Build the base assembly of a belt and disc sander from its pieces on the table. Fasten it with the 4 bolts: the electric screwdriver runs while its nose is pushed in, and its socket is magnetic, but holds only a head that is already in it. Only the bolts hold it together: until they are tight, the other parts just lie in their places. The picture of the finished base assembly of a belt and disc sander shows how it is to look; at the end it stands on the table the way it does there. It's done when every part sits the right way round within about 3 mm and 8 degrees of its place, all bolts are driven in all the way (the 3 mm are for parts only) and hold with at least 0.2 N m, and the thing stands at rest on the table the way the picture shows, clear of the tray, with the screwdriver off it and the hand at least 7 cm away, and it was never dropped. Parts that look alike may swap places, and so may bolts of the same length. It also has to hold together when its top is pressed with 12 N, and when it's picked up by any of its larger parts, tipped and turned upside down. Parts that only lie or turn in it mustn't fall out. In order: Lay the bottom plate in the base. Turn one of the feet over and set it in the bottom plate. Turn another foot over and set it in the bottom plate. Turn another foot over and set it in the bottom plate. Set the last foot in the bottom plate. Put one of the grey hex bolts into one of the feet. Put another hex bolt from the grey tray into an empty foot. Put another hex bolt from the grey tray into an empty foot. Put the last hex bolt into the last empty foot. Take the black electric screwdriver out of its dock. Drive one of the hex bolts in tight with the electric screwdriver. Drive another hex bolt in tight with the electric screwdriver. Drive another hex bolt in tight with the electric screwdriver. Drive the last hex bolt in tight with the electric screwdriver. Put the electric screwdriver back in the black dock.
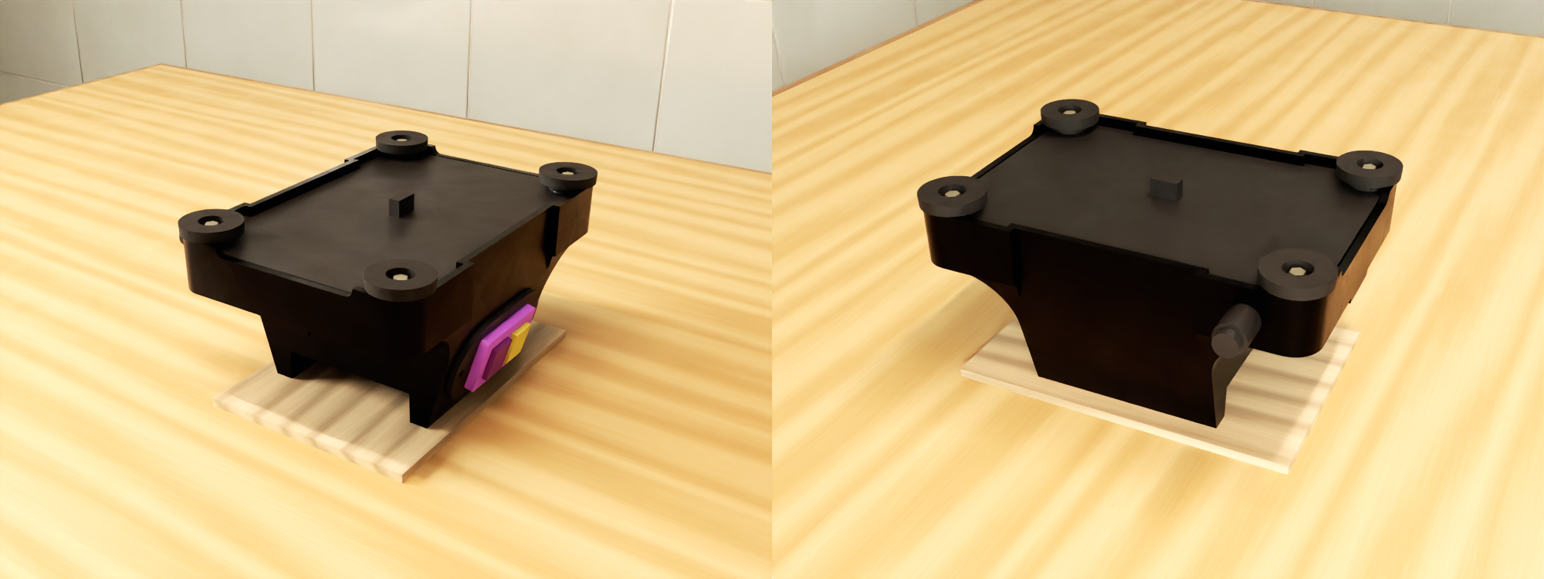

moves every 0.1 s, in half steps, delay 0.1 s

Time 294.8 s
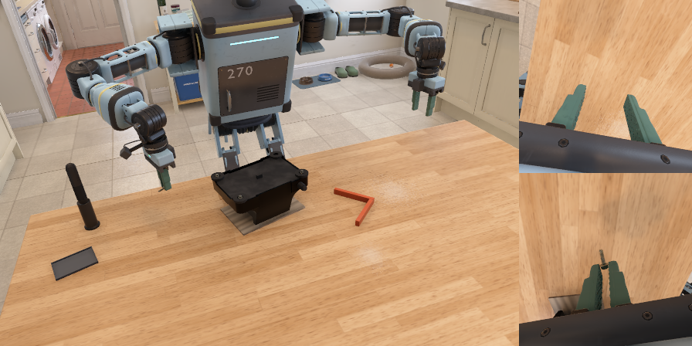C531 R420659498504600499438503578011e361590549 L630648570501600500546500411051e627589647

R530450491484426484500
R547462486482422485500
R556472483479422489500e511492487
R559480480477424488500
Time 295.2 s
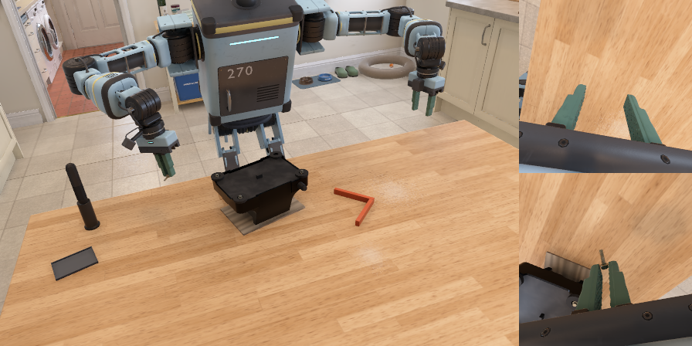C531 R426649496516598493408517535011e359588551 L630648570501600500546500411051e627589647

R561484480474426489500
R563488481472426490500
R565490482469426492500
R566494480466428493500
